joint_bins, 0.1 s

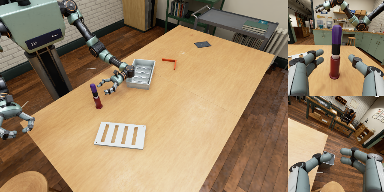R joints 27 29 105 15 -64 74, 700 -400 345, 92 -14 -36, 6 -87 49, 20, tips 0 -19 129, 12 18 131, -12 18 131. L joints 29 7 54 92 -99 -8, 537 74 131, -9 -99 -6, -100 9 0, 63, tips 0 41 146, 12 -39 147, -12 -40 147. Torso joints 691. Base. Camera 1254 -344 877, -45 52 -72, 76 65 -1

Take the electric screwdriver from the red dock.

128 128 128 128 128 128 39 128 128 128 128 128 128 128 128 128 137 124 115 121 123 122 129 128 128 128 128 128 128 128 128 128 128 128 128 128
